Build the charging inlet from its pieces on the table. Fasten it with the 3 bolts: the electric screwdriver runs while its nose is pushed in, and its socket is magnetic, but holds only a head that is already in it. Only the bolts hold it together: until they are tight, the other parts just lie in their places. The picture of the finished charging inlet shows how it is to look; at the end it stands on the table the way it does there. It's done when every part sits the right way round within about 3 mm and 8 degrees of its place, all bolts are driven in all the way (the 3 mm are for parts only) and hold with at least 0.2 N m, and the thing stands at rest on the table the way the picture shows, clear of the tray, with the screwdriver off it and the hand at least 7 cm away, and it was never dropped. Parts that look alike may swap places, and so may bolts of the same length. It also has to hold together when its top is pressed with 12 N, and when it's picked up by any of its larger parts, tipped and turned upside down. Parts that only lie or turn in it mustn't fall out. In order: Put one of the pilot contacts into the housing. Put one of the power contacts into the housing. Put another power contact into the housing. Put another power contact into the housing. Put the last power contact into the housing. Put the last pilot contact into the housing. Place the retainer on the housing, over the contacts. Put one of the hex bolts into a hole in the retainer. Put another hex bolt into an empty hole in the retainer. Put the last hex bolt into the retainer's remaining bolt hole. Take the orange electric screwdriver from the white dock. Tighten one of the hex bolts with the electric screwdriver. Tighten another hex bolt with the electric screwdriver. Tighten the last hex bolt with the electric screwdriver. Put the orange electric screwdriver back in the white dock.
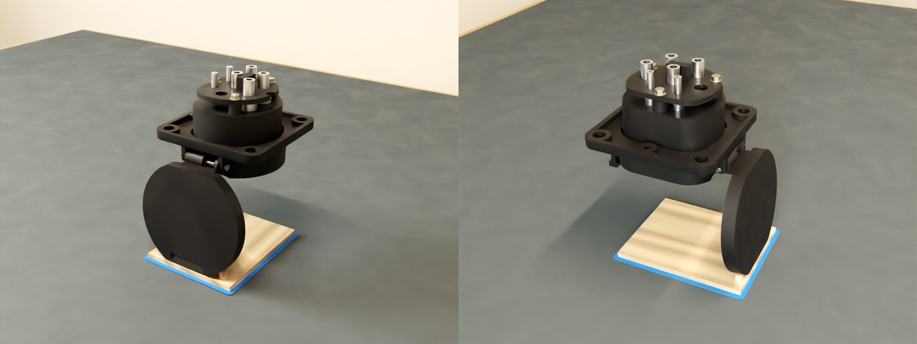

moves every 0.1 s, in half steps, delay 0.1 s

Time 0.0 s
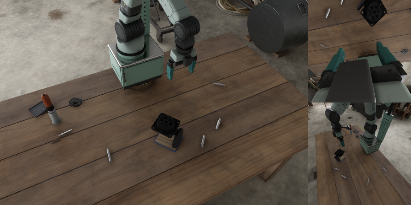C551 R534690446500600500410500457094e489595503

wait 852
R490502498500502500500
R476508496500506500495
R460514494500512500500
R448518492500514500494
R428524488500520500500
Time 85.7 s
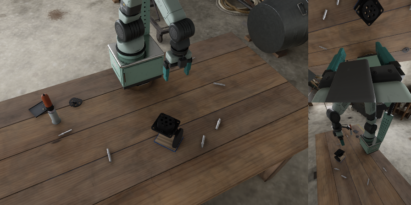C551 R528692445500600500407500462084e487595504

R410530484500524500495
R398534482500528500500
R396534482500528500495
R396536482500528502500
R396538482500528502495
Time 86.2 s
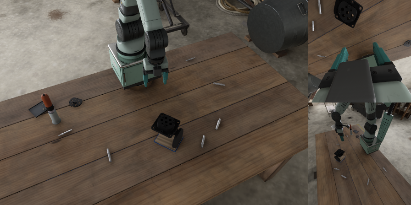C551 R504700441500600500401501484074e483594504

R396538482500528500500
R398534482500528500495
R400534482500528502500
R400536484500528502495
R398536484500528500500
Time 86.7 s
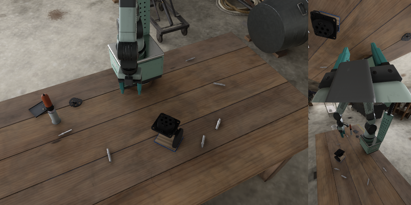C551 R477710436500600501400500510059e479596497

R400532484500526500495
R398534482500528500500
R396536482500528502495
R396536480500528502500
R394532480500528500495
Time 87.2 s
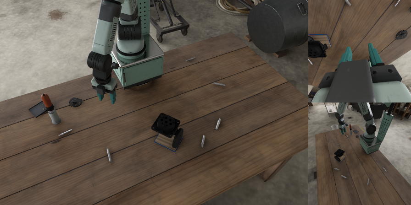C551 R450719432500600501406500534049e473600484

R396534480500528500500
R398536478500528500494
R398538480500528500500
R396536482500528500495
R396536484500528502500
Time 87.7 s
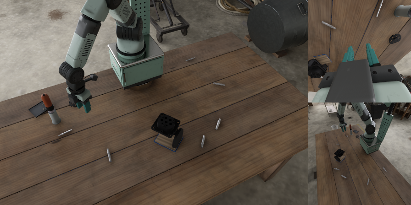C551 R426728427501600502416500555038e461610469

R398536484500528502495
R396538484500528500500
R400536482500526500496
R406546484500526500500
R418556488498524502500
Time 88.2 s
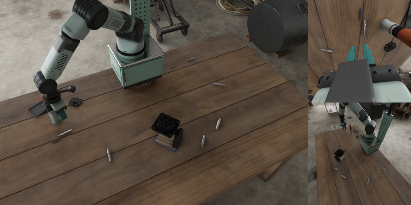C551 R396738422502600502434500575024e446624458

R436574494498518502500
R450588496500514500500
R474588498500508500500
R490578500498504502503
R498554500
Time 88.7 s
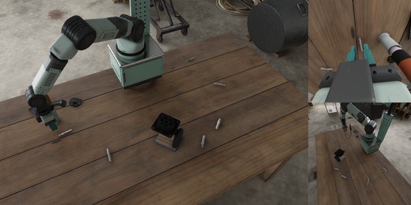C551 R383759421502600502445500583024e433642452

R500534498500500500500
R500516498
R502506500500500500495
R500502500
hold
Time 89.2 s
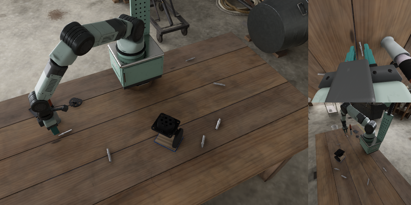C551 R383765421501600501445500584027e430648450

R500500500500500500505
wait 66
R500502500
R500510500
R500520500
R502536504
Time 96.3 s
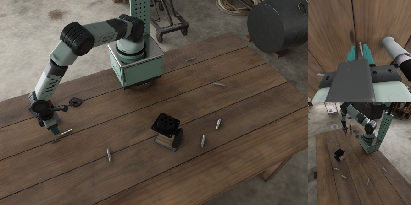C551 R383766421501600501445500584022e430648450

R504548504
R504550502
R502540500
R500528500
R500516500
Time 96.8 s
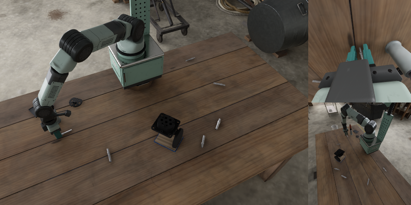C551 R384777421502600502445500584022e428656448

R502508500
hold
hold
R500500500
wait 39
R500502500
hold
hold
R500502500500500500478
hold
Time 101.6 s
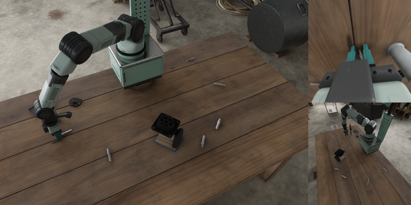C551 R384779421501600501445500584022e427657448

hold
hold
hold
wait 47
R500494502
R500484502
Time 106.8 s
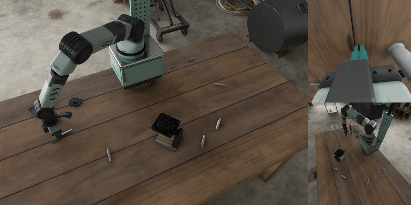C551 R384779421501600501445500583005e427657448

R502462500
R504442500
R518426498
R536418496498500502500
R558426496498500504500
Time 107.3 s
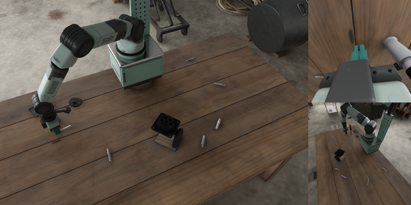C551 R386768421501600501445500583005e431648450

R580436496498500504500
R598452498498500504500
R602464498496500506500
R604472500496500506500
R604472500496500506500
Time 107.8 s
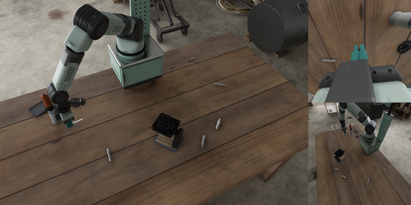C551 R407752420497600498445500584005e448630453

R606472502496500506500
R606472506498500506500
R604472508498500504500
R604472506496498504500
R602468508496498506500
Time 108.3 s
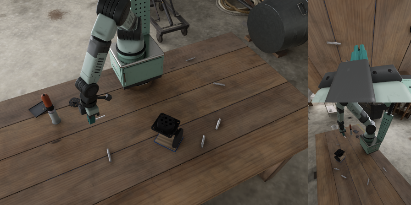C551 R434745422491599495445500584005e469618458

R602462512498498506500
R602460514496498506500
R600462516496500508500
R602464514494500510500
R604468508490498514500e614494568
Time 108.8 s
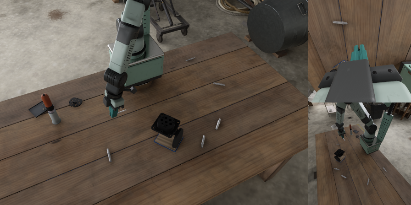C551 R461736424485598490444500583005e493611470

R604468504488498518500
R598470502486498520500
R600470500484498522500
R602474498484498524500
R604474498482498528500
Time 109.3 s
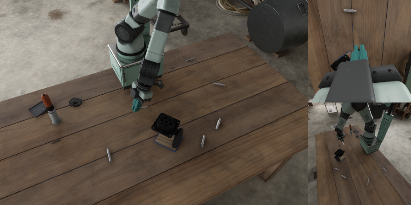C551 R486727426470593479443500582005e523613490

R602470496480498530500
R600468494478498530500
R600468494478498530500
R588474494480498528500
R576480494482498524500
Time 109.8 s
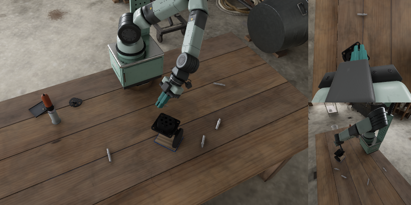C551 R513719424448577463442500582005e552634517

R554488496488500518500
R534492500492500512500
R516496500
R506498500498500502500
hold
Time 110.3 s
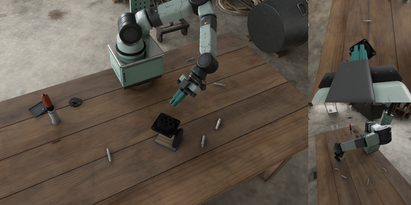C551 R526716424438565455442500581005e559649527

hold
hold
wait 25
R498502496
R496504492498500504500
R492510486494500508500
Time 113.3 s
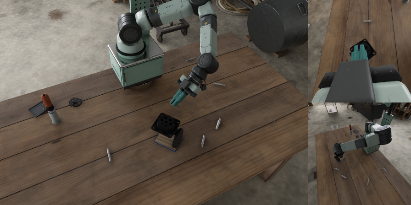C551 R526716424438564455442500581005e559650527

R484516478490500514500
R478522468486500518500
R476524460484498522500
R474526460484498522500
R470526468488500518500
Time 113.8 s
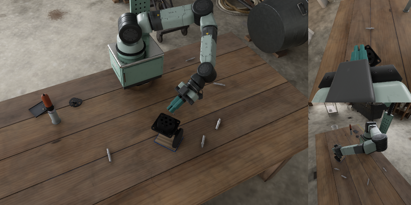C551 R522720417430551450441500581005e564664524

R474524476490500512500
R482518484494500506500
R488512490498500504500
hold
hold
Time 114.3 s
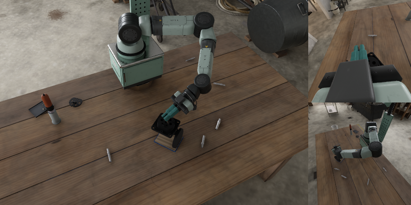C551 R516725411425540446442500581005e566677520

hold
hold
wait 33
R500502502496500502500
R502504504494500506500
R502506504494500510500
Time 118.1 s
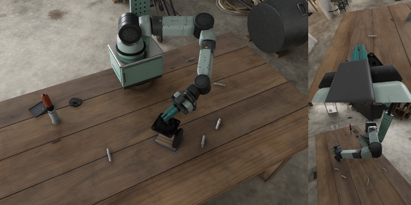C551 R516726411425538446441501581005e566678520

R502508502
R500508502498500502500
R498506500
R494504498
R494504496
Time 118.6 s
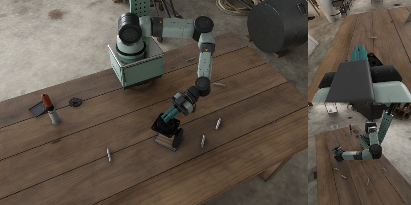C551 R516727411424534445441500581005e566684522

R494502496498500502500
R498502500496500508500
R504502502492500512500
R506502506490500514500
R508502506490500514500
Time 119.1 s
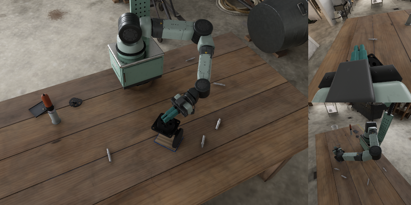C551 R516728411422528444441500581005e566689523

R508500506490500514500
R508500506490500516500
R508502506490500514500
R508504504492500512500
R508504504492500512500
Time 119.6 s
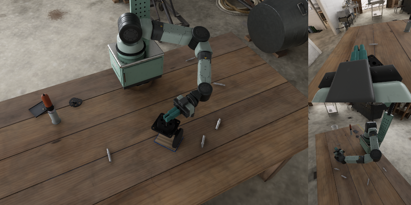C551 R518728413420512442441501581005e564701527

R506504504492500512500
R506506506492500510500
R506506504494500508500
R504508502
R500510500
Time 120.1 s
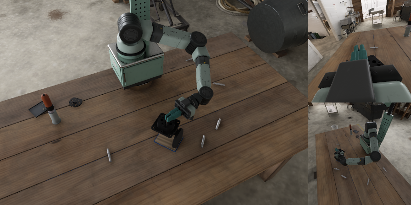C551 R520730414419501441441500581005e562711528

R500512500
R500512500e502498496
R500512500
R500512500e502494496
R500512500
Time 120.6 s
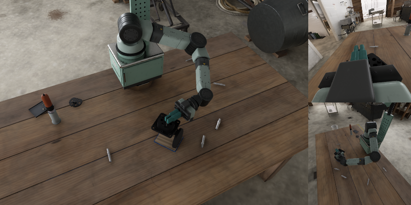C551 R520732414419501441441500581005e562711528

R500512500
R500512500
R500514500
R498516500e500500496
R498516500
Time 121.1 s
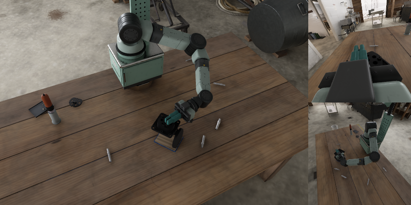C551 R520735414419501441441500581005e561712527

R498514500
Re500498496
hold
hold
hold
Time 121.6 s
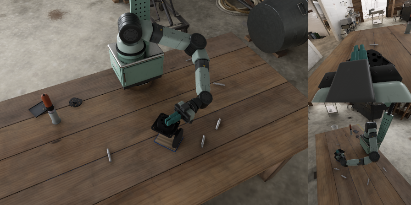C551 R520737414419501441441500581005e562712527

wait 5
R498502500500500500514
R498502500500500500505
hold
hold
hold
hold
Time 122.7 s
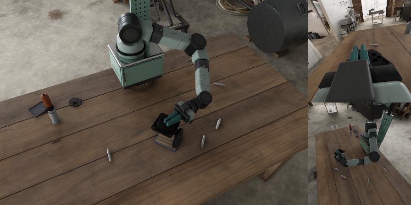C551 R519737414419501441441500581009e562712527

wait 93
R500494502
R502484504
R508462506502500498500
R514444506506500492504
R522446502512498484500
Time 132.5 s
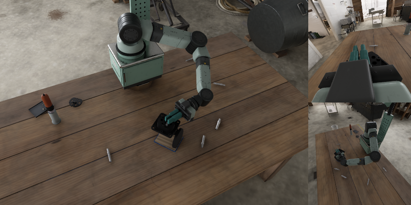C551 R521732415419503441441500581009e562709528

R530462494518494476503
R538490482522490472500
R542516474522488472500
R542532472522488472500
R542536472524486472500
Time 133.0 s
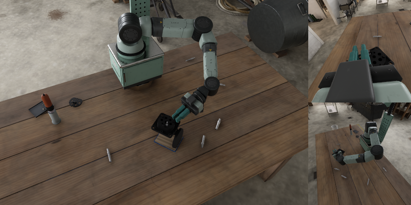C551 R529728411427530438435500576012e566686526

R542536474526486474505
R542534478526486474504
R540532482526486474500
R538532486526484474505
R536532488528484476500
